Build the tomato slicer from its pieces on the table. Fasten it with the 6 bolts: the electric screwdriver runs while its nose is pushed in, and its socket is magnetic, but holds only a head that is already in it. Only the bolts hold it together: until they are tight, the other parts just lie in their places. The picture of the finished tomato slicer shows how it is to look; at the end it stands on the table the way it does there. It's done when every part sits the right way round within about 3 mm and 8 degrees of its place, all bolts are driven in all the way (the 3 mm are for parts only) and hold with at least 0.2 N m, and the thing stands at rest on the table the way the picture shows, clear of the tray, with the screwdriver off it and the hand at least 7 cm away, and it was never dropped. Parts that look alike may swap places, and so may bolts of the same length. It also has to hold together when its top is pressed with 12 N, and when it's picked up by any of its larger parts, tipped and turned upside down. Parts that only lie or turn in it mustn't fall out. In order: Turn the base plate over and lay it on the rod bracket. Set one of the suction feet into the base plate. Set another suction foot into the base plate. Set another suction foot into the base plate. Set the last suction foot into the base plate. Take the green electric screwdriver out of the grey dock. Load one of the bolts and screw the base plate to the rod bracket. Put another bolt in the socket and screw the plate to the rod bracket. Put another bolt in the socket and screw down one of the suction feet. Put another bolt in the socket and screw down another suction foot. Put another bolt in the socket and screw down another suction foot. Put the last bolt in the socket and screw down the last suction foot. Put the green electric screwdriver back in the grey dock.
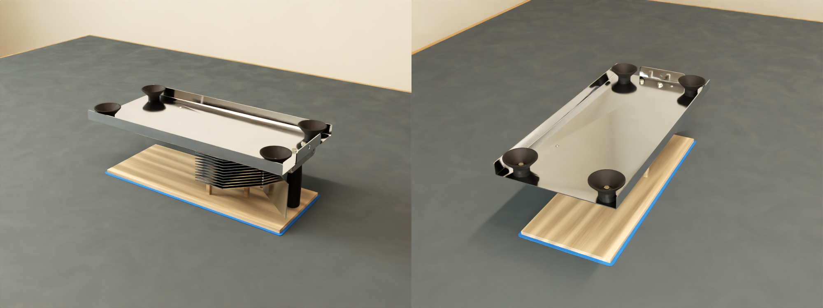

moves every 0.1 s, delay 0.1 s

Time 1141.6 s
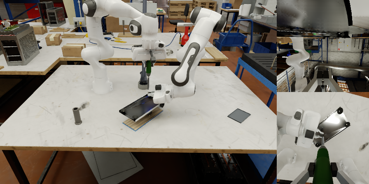C530 R516604513500600500401500483031e432532597 L516652513404522519481500402002e608544556

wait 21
R500501500
R500504500
R500508500
R500508500
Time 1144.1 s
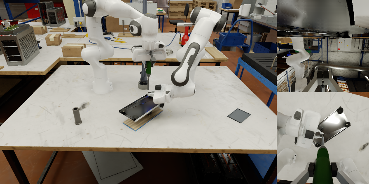C530 R516606513500600500401500483031e432532597 L516652513404522519481500402002e608544556

R501507500
R501504500
R501503500500499500500
R500501499500495500500
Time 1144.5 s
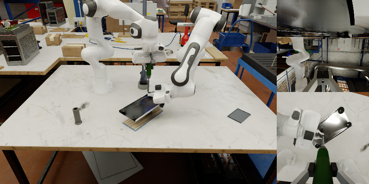C530 R516609513500600500402500483031e433533596 L516652513404522519481500402002e608544556

R500500499500491500500
R501499500500489500500
R502499501500489500500
R501500501500489500500
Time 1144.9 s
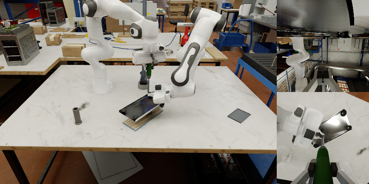C530 R517609513500600500405500469031e433533596 L516652513404522519481500402002e608544556

R499500501500489500500
R498499501500489500500
R498499500500489500500
R498499499500488500500
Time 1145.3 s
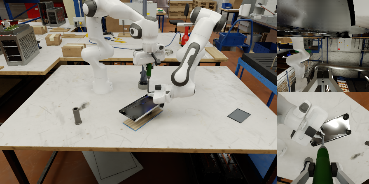C530 R516609513500600500411500454031e433533596 L516652513404522519481500402002e608544556

R499500498500488500500
R501500499500489500500
R503500500500489500500
R503500501500489500500
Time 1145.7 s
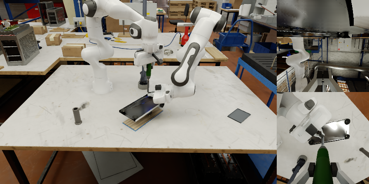C530 R516609513500600500421500439031e433533596 L516653513404522519481500402002e608544556

R502500501500489500500
R500500501500489500500
R500501501500489499500
R499500501500489499500
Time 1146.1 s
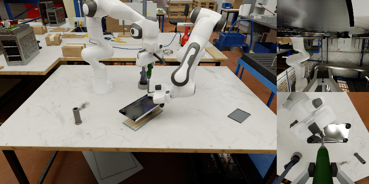C530 R517609513500600500432500426031e433533596 L516653513404522519481500402002e608544556

R500500500500488500500
R500500500500488500500
R500500499501487500500
R501500500500482500500
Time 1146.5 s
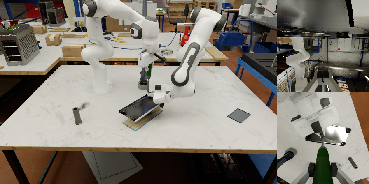C530 R517609513500600500447500415031e433533596 L516653513404522519481500402002e608544556

R501500500500476499500
R501500501500473499500
R500499500500473499500
R500499500500473500500
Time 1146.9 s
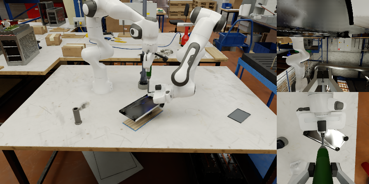C530 R517609513500600500481500402031e433533595 L516652513404522519481500402001e608544556

R500499500500473500500 L500500500
R500499501500473500500
R500499501500473499500
R500499500500473499500
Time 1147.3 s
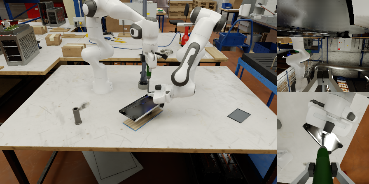C530 R517609513500600500522500402031e433533596 L516652513404522519481500402001e608544556

R500499500500473500500
R500499500500473500500
R500499500500475500500
R500499500500485500500
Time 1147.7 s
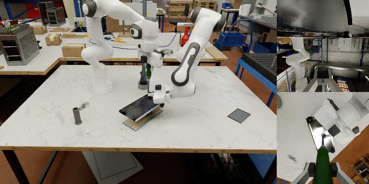C530 R517609513500600500559500420031e432533596 L516652513404522519481500402001e608544556

hold
hold
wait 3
R500499500500499500500
hold
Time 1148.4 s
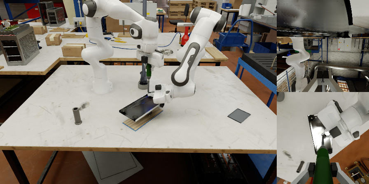C530 R517609513500600500566500425031e432533596 L516652513404522519481500402002e608544556

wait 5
L500500500500500500514
L500500500500500500508
hold
hold
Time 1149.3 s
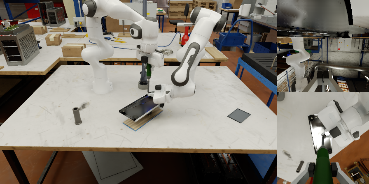C530 R517609513500600501567500425031e432533595 L516652513404522519481500402006e608544556

hold
R500496500 L504499500
R499491501 L510497499
R496491495 L520495496
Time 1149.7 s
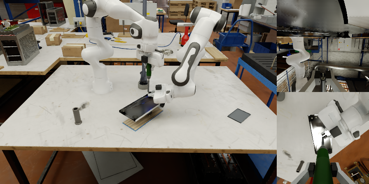C530 R517609513500600501567500425031e432533596 L517652513404522519481500402010e608544557

R492497486 L529493494499500499500
R485506474 L537492492494501496500
R480512464 L541492490488503492500
R476516458 L543493489482506487500
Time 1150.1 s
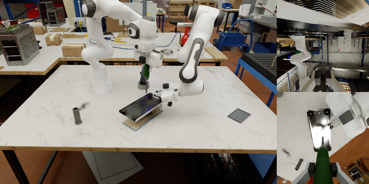C530 R513608508500600501567500426031e433533594 L528650511405525518481497402010e607540564

R477518458 L543494488477509484500
R477518458 L543493487475511482500
R478517457 L543492487475513481500
R479515460 L543491486476515480500
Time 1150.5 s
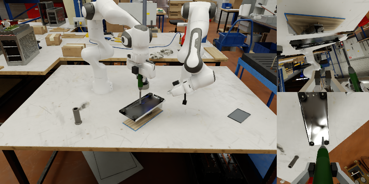C530 R502617487500600501567501426031e435535584 L549646505417554516463470412010e598534579

R482515466 L543492485477516479500e478498525
R487514477 L543492485479517479500
R494514490 L542492487481519479500
R500510499 L543492487482521479500
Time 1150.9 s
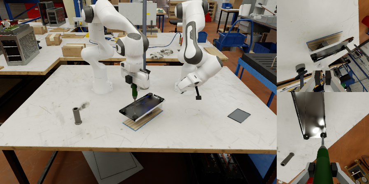C530 R495623475500600501567500425031e437538575 L567643499440579512434460437010e589533590

L543491486483521479500
L544490486486522478500
R500498500 L544490487488523477500e487502507
L542490488490522479500
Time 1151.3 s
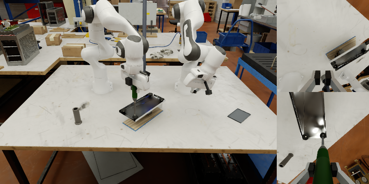C530 R495625475500600500567500425031e437538574 L586639494470595506408473471010e585533595

L537492488492520481500
L529493490494516484500
L519495493497511489500
L511497496498506493500
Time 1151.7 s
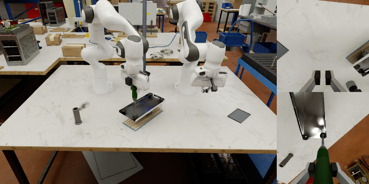C530 R495625475500600500567500425031e437538574 L600636490496600500400496499010e582534596

hold
hold
hold
hold
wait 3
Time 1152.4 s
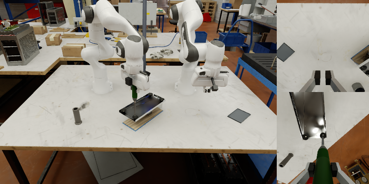C530 R495625475500600500567500425031e437538574 L602635489500600499400500502010e581534596

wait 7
R500500500
R500502500
R500504500
R501505500
R501505500
R501505500
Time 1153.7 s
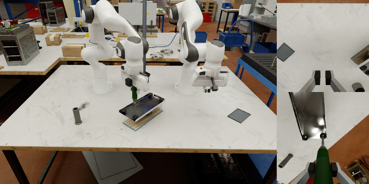C530 R495627475500600501567500425031e437538574 L602635489500600499400500502010e581534596

R500505500
R501505500
R501504500
R501504500
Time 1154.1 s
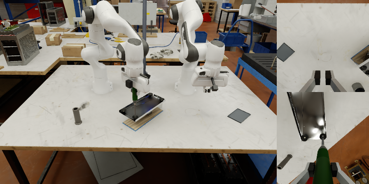C530 R496629475500600500567500425031e438539573 L602635489500600499400500502010e581534596

R500503500
hold
R500500500
R500501500
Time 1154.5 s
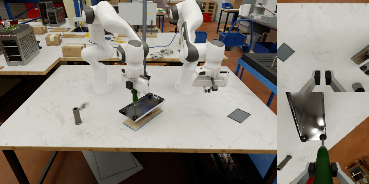C530 R496631475500600500567500425031e438539572 L602635489500600499400500502010e581534596

R500502500
hold
R500499500
hold
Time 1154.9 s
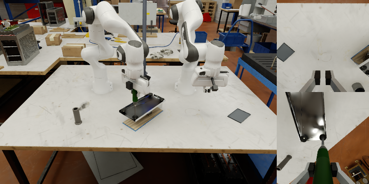C530 R496631475500600501567500425031e438539572 L602635489500600499400500502010e581534596

hold
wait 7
R499499500
hold
R499500500
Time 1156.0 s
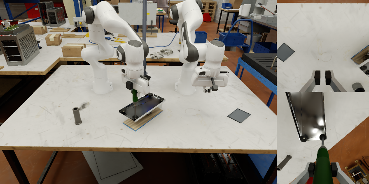C530 R496631475500600500567500425031e438539572 L602635489500600499400500502010e581534596

R501500500
R501500501
R500500502
R499500501
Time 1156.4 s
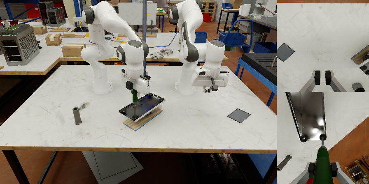C530 R496631475500600500567500425031e438539572 L602635489500600499400500502010e581534596

R499499498
R500499498
R501499500
R501500502
